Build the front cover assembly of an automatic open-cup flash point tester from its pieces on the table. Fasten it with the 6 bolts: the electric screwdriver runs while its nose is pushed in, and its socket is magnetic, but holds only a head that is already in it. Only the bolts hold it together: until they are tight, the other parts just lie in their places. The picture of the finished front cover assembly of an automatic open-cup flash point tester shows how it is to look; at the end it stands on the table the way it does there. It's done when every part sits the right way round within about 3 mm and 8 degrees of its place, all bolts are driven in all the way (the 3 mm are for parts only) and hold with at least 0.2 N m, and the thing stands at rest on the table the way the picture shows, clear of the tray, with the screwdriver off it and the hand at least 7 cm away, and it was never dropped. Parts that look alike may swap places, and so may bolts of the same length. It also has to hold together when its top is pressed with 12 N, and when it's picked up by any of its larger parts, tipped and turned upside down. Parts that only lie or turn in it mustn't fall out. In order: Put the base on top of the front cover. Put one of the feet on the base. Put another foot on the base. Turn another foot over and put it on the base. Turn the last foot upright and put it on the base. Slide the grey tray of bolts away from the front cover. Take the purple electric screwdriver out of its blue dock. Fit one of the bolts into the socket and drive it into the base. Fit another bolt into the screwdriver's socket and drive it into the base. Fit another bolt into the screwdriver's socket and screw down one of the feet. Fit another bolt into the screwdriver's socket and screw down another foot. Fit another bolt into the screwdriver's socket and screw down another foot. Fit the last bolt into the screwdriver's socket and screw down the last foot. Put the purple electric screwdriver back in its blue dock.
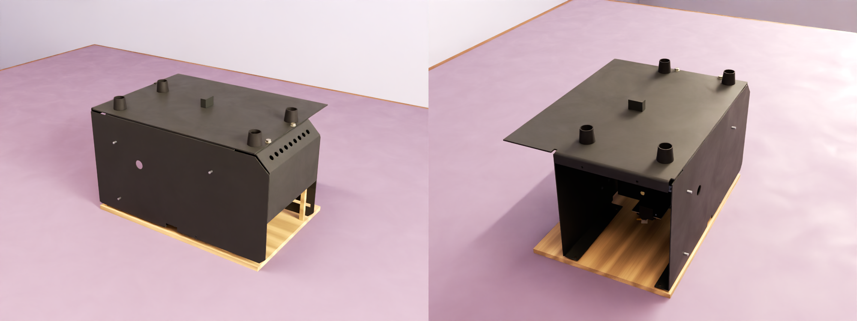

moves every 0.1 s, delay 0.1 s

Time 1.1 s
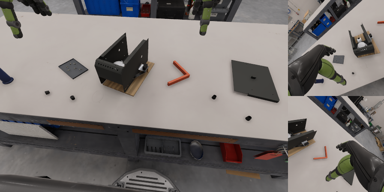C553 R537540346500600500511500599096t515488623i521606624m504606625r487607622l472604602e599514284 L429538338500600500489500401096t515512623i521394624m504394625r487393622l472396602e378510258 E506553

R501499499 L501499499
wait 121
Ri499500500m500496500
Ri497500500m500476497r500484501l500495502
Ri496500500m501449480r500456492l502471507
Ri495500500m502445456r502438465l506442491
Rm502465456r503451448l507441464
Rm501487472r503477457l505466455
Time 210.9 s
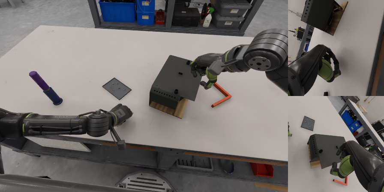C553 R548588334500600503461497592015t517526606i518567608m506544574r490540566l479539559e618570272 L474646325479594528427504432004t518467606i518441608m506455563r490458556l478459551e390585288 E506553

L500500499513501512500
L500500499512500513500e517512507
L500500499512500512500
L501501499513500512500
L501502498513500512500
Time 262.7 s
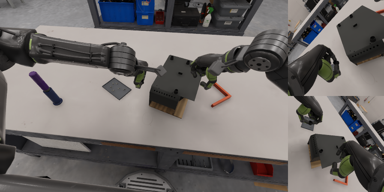C553 R548588334499600503461497592015t517526606i518567608m506544574r490540566l479539559e617570271 L498603346500600503467502406005t517467606i518441608m507455563r490457556l478458551e412540314 E506553

L534508508501514499500
L525506505500510499500
L514504502500506499500
L505500500
hold
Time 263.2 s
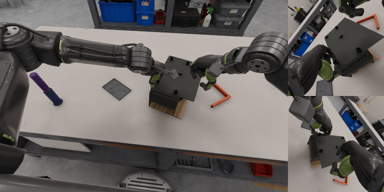C553 R548590333499600503461497592015t517526606i518567608m506544574r490540566l479539559e617570271 L513608349501600503448503414005t517467606i518441608m507455563r490457556l478458551e424544318 E506553

L498499500
hold
hold
L499499499
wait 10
L499502499
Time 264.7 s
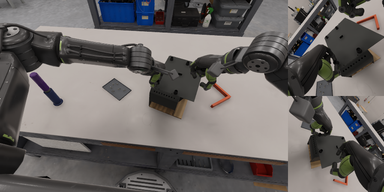C553 R548590334499600503461497592015t517526606i518567608m506544574r490540566l479539559e618570271 L513608349502600503449503414005t517467606i518441608m507455563r490457556l478458551e424545318 E506553

L498507498
L498509498
L498508498
L499506498
L499504499
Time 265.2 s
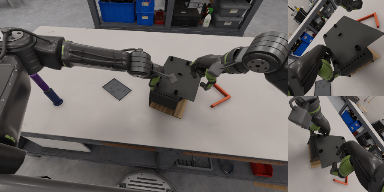C553 R548590334499600503461497592015t517526606i518567608m506544574r490540566l479539559e618570271 L512612349502600503449503414005t517467606i518441608m507455563r490457556l478458551e424547318 E506553

hold
hold
Lt500497498
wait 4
Lt500498499i500503499
Lt500499500i500501500
Lt500502500i500498500
Lt500505501i500496499
Lt500506499i499491499m500501502r500501502l500501501
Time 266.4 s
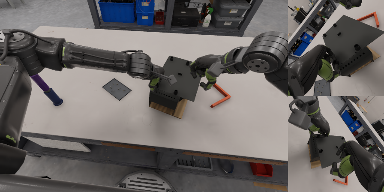C553 R548590334499600503461497592015t517526606i518567608m506544574r490540566l479539559e618570271 L512612349502600503449503414008t517469607i518439608m507455563r490457556l478458551e424548318 E506553

Lt500506500m500501506r500502503l500502504
Lt500502499i499495500r500502507l501503504
Li500499500m500500506r500500505l501501505
L499497499t500499500m499500506r500501503
L499492498i500501500r500500502l500500503
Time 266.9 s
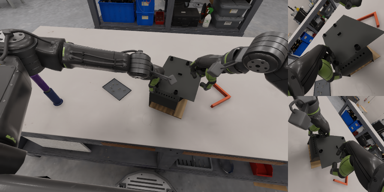C553 R548590334499600503461497592015t517526606i518567608m506544574r490540566l479539559e618570271 L512612349502600503449503414015t517474606i517432608m507456570r490458562l479461556e424548318 E506553

L498487498r500500502e499490499
L496484499m500500501r500500502l500500502
L494484498r500500502
L493485498
L494489498r500501501
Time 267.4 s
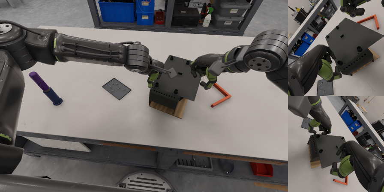C553 R548589334499600503461497592015t517526606i518567608m506544574r490540566l479539559e617570271 L510604348502600503449503414014t517473606i517432608m506456574r490459565l478461559e421542317 E506553

Lr500501501
hold
hold
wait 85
B500501500
B500506500
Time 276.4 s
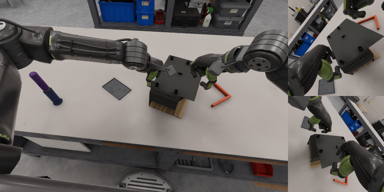C553 R548589334499600503461497592015t517526606i518567608m506544574r490540566l479539559e617570271 L510603348502600503449503414014t517473606i517432608m506456574r490460566l478461559e420541317 E506553

B500515500
B500524500
B500532499
B500540499
B500547499
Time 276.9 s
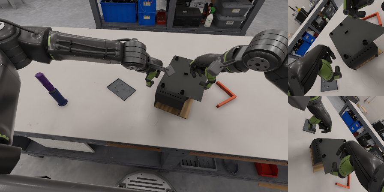C553 R547589334499600503461497592015t517526606i518567608m506544574r490540566l479539559e614570272 L509603348502600503449503414014t517473606i517432608m506456574r490460566l478461559e416541317 E506553

B500552499
B501557499
B501560499
B500563499
B500566499
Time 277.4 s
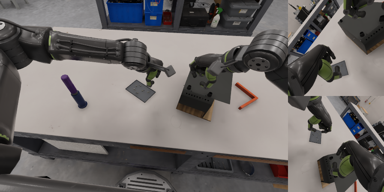C553 R547589334499600503461497592015t517526606i518567608m506544574r490540566l479539559e613570272 L509603348502600503449503414014t517473606i517432608m506456574r490460566l478461559e416541317 E506553

B500567499
B500566499
B500565499
B501562499
B501557500
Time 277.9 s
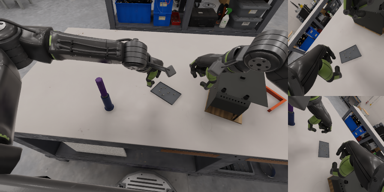C553 R548589334499600503461497592015t517526606i518567608m506544574r490540566l479539559e618570271 L510603348502600503449503414014t517473606i517432608m506456574r490460566l478461559e421541317 E506553

B500552500
B500547499
B500540499
B500533499
B500525500
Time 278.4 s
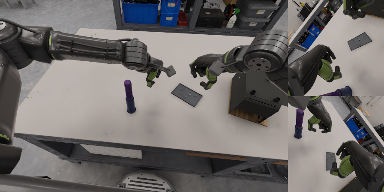C553 R548589334499600503461497592015t517526606i518567608m506544574r490540566l479539559e617570271 L510603348502600503449503414014t517473606i517432608m506456574r490460566l478461559e420541317 E506553

B500517500
B500508500
hold
hold
hold
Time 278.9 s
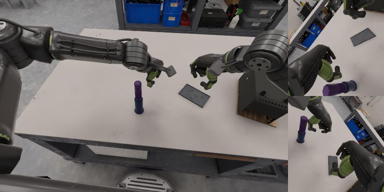C553 R548589334499600503461497592015t517526606i518567608m506544574r490540566l479539559e618570271 L510603348502600503449503414014t517473606i517432608m506456574r490460566l478461559e421541317 E506553

hold
hold
hold
hold
hold
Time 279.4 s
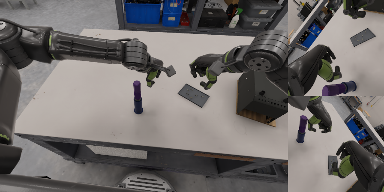C553 R548589334499600503461497592015t517526606i518567608m506544574r490540566l479539559e618570271 L510603348502600503449503414014t517473606i517432608m506456574r490460566l478461559e421541317 E506553

hold
hold
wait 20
R500500500t499494500i499506500
R504506505500498500500t497487506i497515506
R508515512500496500500
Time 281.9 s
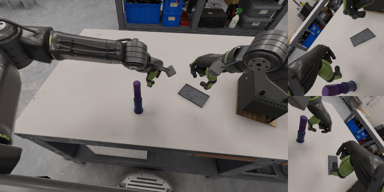C553 R548589334499600503461497592016t517525606i517568608m506544574r490540566l479539559e617570271 L510603348502600503449503414014t517473606i517432608m506456574r490460566l478461559e420541317 E506553

R513523519500494499500t498491505i499509504
R516529524500492499500
R517531526500491500500
R517531525500492500500
R517532525500492500500t501500500
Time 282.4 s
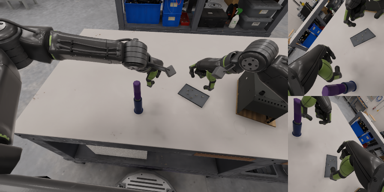C553 R556604346499600502448498585037t514511613i515582613m506544574r490540566l479539559e617575269 L510603348502600503449503414014t517473606i517432608m506456574r490460566l478461559e420541317 E506553

R518532525500491499500
R519532526500491499500
R519532528500492499500
R519533527500492499500
R519532526500491499500
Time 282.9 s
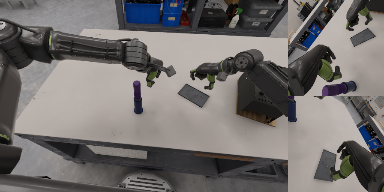C553 R566621360500600500436500577037t515512613i515582613m506544574r490540566l479539559e612580273 L510603348502600503449503414014t517473606i517432608m506456574r490460566l478461559e420541317 E506553

R520530527500492499500
R520528526501492499500
R515522520501493499500
R510516513500496499500
R505507506501498499500
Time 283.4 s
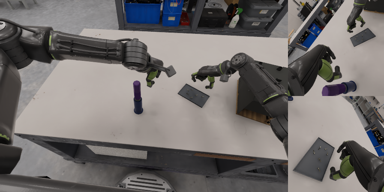C553 R577638374500600499424501565037t515512613i515582613m506544574r490540566l479539559e596582287 L510603348502600503449503414014t517473606i517432608m506456574r490460566l478461559e420541316 E506553

hold
hold
hold
hold
hold
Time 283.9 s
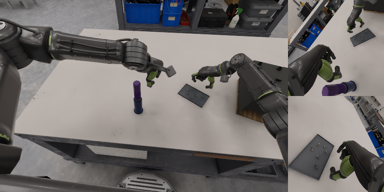C553 R578640375501600500423501564037t515512613i515582613m506544574r490540566l479539559e596582288 L510603348502600503449503414014t517473606i517432608m506456574r490460566l478461559e420541317 E506553

hold
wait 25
R500504500
R501513502499500500500
R501516502
R500512501
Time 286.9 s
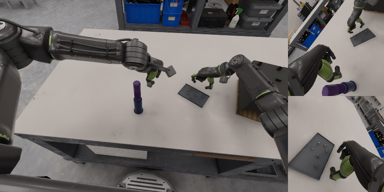C553 R578643376501600499424501564037t515512613i515582613m506544574r490540566l479539559e593583289 L510603348502600503449503414014t517473606i517432608m506456574r490460566l478461559e420541317 E506553

R500509499
R500508498
R499506498
hold
R499501498500500500500
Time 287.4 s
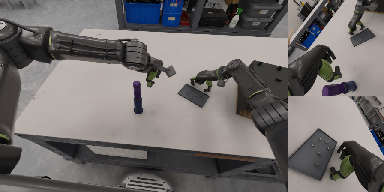C553 R579648377500600499423501564037t515511612i515582613m506544574r490540566l479539559e589583291 L510603348502600503449503414014t517473606i517432608m506456574r490460566l478461559e420541317 E506553

hold
Rt499500500
Ri499501501
R499502498
R499503498
R499503497
R497504495i500502501
